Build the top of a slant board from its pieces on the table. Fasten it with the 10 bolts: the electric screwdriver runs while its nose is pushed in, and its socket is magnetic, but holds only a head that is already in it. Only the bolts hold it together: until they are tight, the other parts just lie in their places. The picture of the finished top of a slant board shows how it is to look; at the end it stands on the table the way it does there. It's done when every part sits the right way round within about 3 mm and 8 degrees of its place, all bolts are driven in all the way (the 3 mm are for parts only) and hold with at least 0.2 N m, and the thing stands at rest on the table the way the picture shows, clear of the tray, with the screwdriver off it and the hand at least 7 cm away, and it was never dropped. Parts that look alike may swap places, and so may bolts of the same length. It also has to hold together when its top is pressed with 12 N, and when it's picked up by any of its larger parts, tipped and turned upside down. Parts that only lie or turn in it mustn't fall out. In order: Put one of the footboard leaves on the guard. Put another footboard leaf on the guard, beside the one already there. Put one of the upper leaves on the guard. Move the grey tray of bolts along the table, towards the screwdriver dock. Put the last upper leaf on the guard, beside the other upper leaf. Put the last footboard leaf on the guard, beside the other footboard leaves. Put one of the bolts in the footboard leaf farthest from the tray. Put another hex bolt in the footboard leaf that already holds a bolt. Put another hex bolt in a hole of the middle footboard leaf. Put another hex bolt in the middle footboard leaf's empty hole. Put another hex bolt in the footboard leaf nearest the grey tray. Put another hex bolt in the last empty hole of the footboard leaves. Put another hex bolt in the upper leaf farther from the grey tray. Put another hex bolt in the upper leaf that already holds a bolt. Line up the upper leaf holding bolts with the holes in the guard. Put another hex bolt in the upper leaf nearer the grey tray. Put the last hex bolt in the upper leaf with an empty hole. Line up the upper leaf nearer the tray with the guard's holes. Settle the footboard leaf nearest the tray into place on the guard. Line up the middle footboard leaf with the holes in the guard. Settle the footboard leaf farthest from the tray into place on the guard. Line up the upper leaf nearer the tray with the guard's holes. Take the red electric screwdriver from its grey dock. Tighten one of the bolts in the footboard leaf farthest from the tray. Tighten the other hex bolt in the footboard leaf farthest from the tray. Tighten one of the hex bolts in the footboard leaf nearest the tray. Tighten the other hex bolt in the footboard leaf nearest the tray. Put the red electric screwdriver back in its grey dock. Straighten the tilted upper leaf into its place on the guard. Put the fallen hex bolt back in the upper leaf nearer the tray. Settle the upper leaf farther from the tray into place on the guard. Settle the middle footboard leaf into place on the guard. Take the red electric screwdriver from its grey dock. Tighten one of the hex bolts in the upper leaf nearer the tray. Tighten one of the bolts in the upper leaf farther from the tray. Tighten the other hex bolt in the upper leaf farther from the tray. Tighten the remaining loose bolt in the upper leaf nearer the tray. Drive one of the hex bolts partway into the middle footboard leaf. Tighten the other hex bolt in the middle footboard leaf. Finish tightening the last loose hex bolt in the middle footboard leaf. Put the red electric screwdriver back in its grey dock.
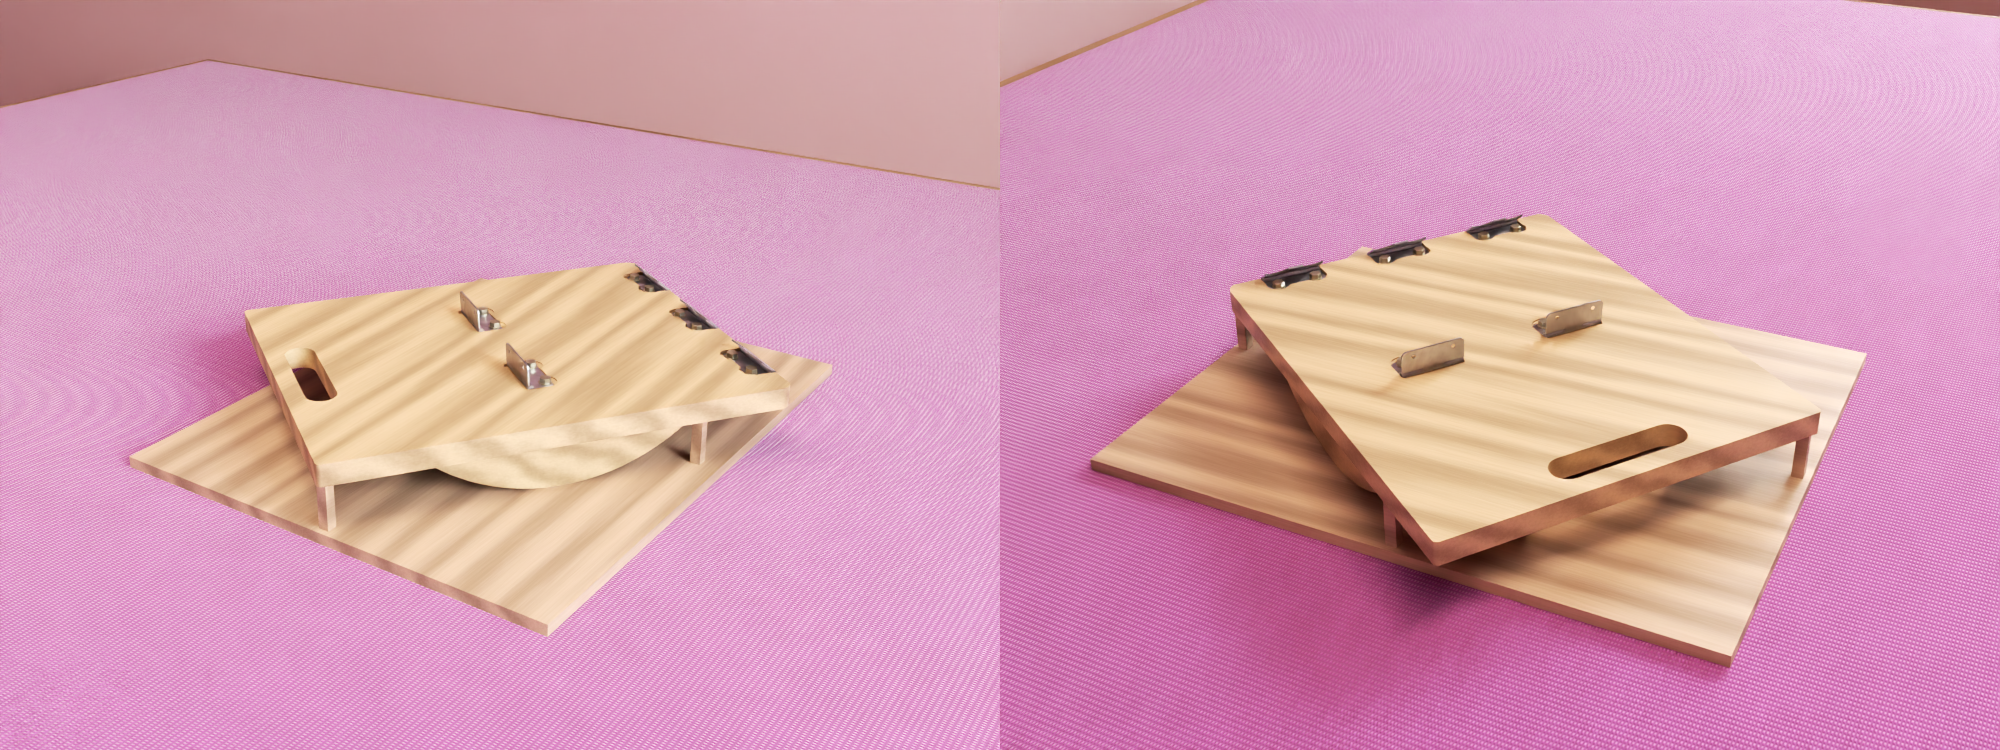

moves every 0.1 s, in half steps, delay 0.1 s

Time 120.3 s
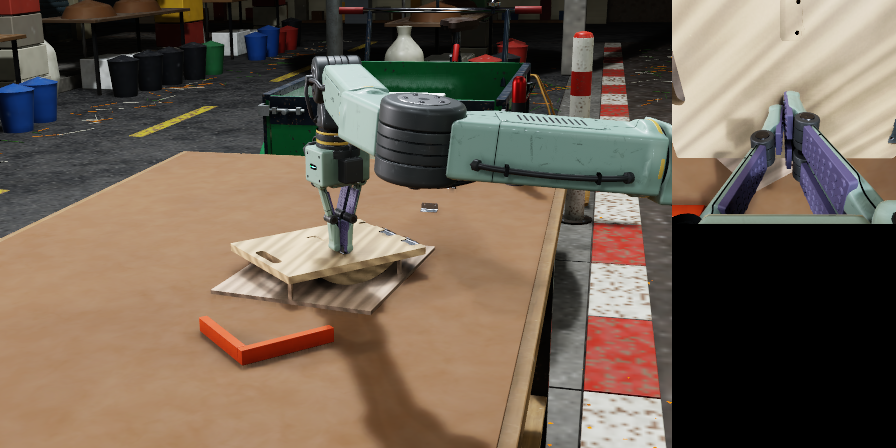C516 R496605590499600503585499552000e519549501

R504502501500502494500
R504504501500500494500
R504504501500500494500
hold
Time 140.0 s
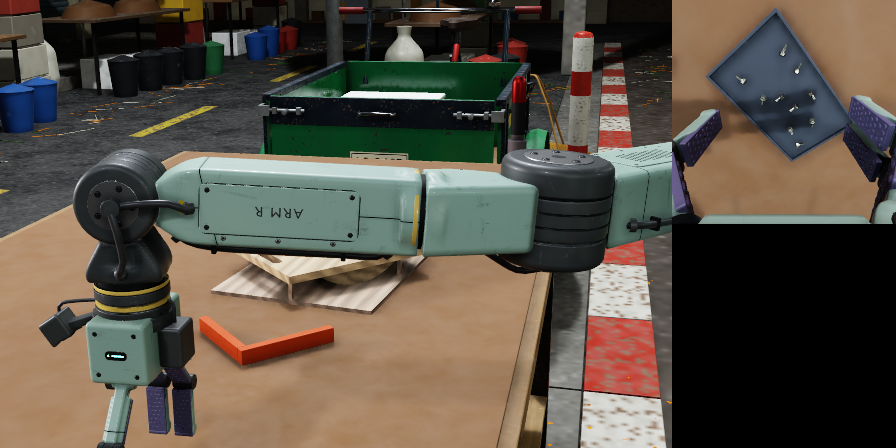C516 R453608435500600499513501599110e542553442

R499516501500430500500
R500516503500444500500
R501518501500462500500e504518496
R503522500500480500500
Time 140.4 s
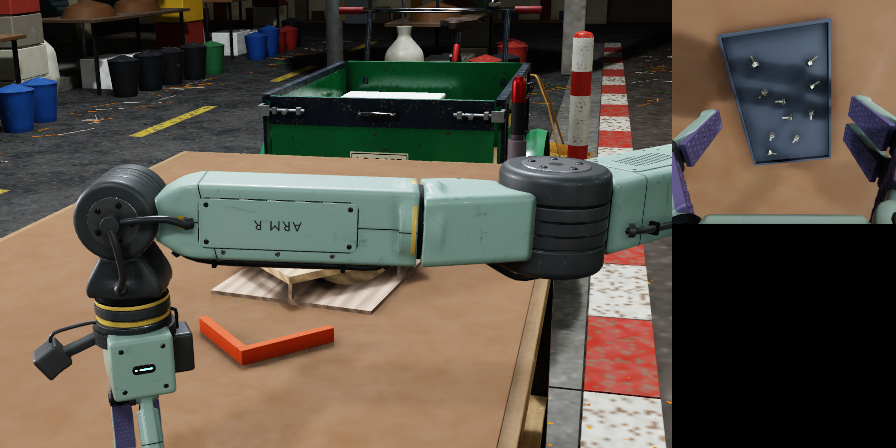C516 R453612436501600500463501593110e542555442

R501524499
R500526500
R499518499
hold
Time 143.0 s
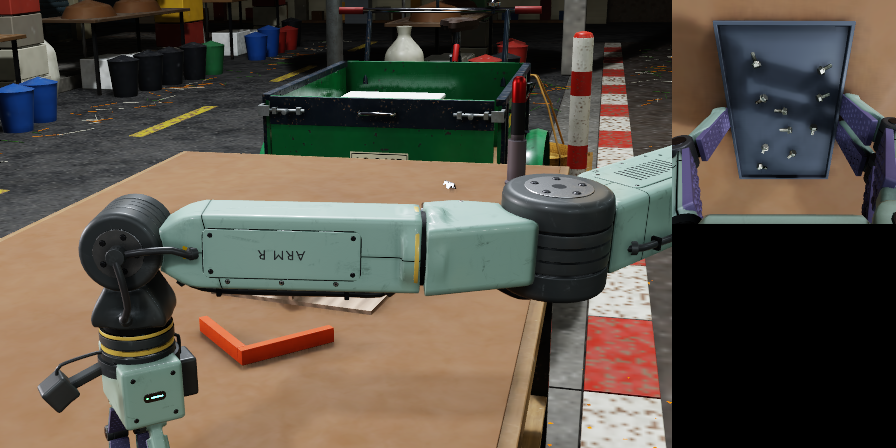C516 R453618436500600500454500589096e543559441

R499460499
R497446500499500501500
R496436501
R496436504
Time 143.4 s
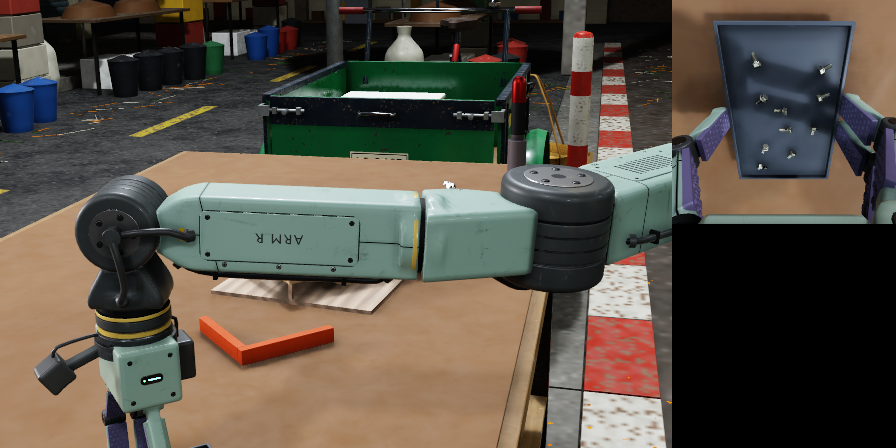C516 R453612436500600500454500589096e543556441

R498436507
R504446513
R509458533
R516470554
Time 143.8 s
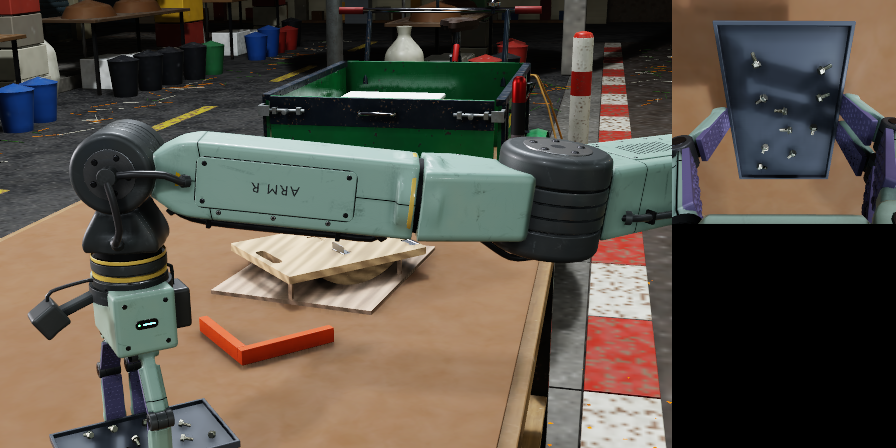C516 R452601437500600500454500589096e542550442

R516484568
R513492571
R512496569
R513496571
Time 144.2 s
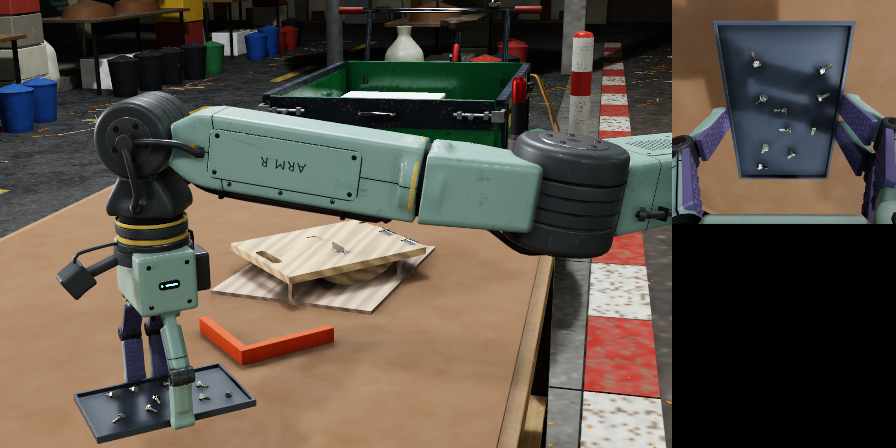C516 R455598450500600499454501589096e544549440

R513494574
R513492574
R510492577
R509494575
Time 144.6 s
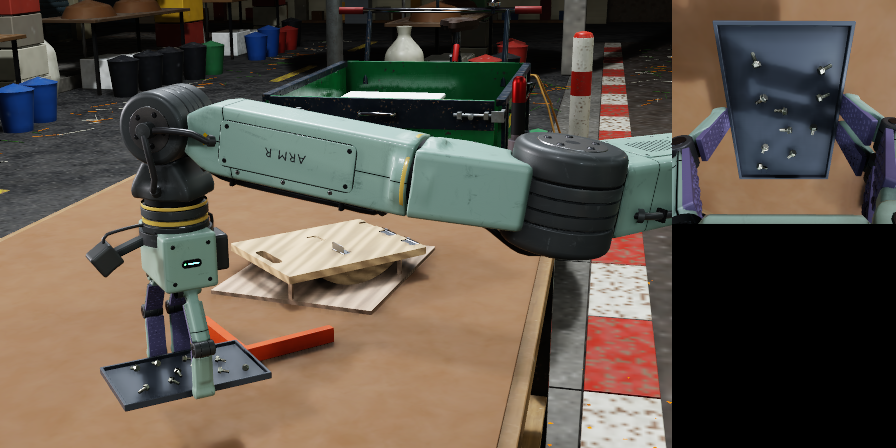C516 R458598466500600499454500589096e544549440

R509494578
R510492574
R510490574e481506521
R509492575
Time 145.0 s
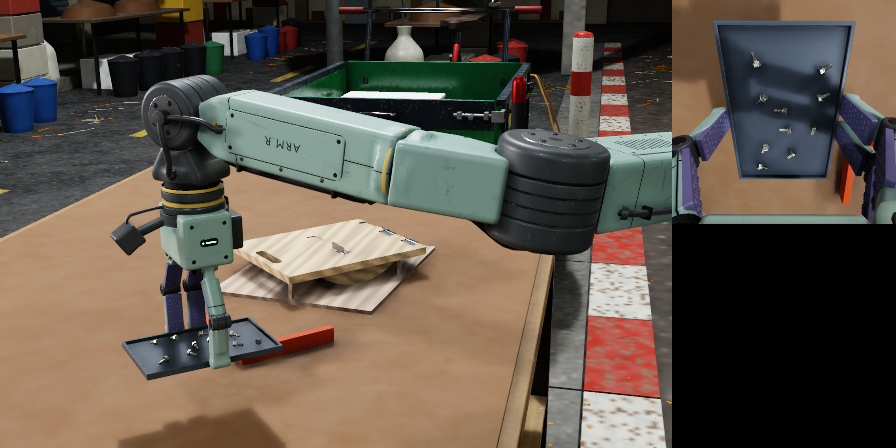C516 R460598482500600499454500589096e541549444

R510496577
R512496572
R515494572
R516492574
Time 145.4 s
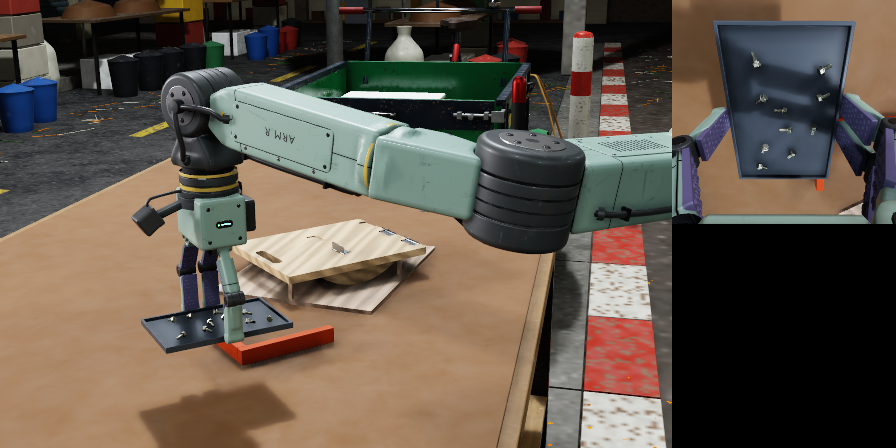C516 R462598497500600499454500589096e537550449

R516492574
R516492577
R516492577
R516492577
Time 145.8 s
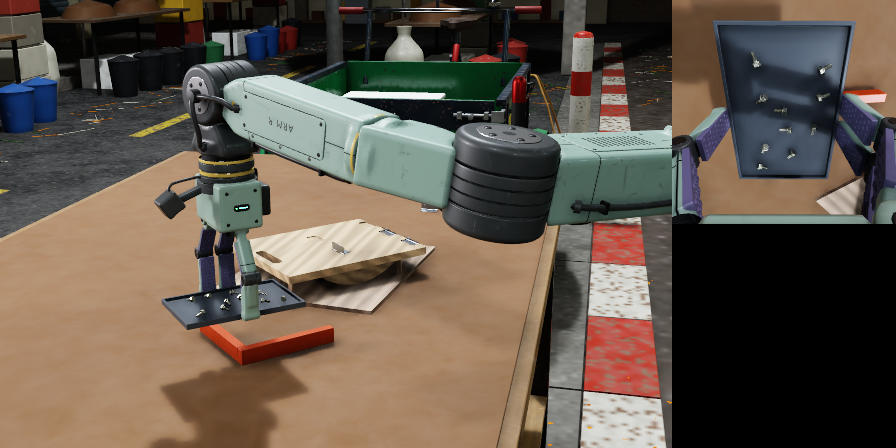C516 R465598513500600499454500589096e533550455

R515494572
R516494574
R515494572
R512494572
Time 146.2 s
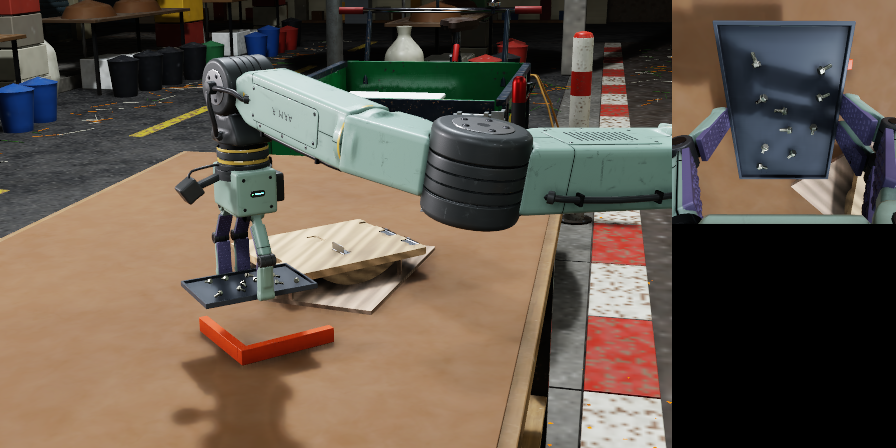C516 R468598529500600499454500589096e528549463

R512494572
R513494571
R515492572
R515492572
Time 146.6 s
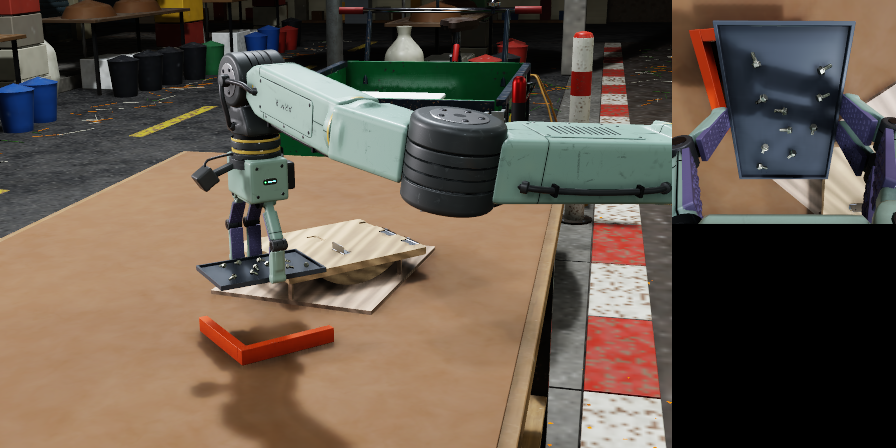C516 R471598544500600500454500589096e524548473

R515494572
R513496571
R510494565
R509492558e491506548
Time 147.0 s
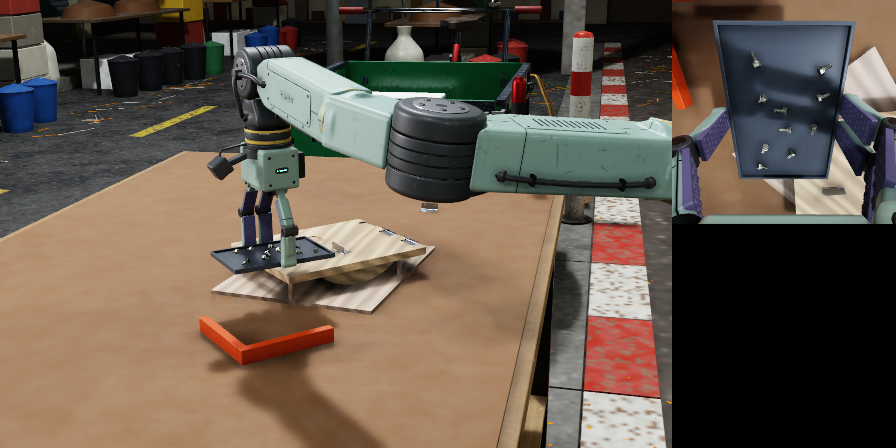C516 R474598560500600499454500589096e521548484

R508492548
R505494540
R503492523
hold
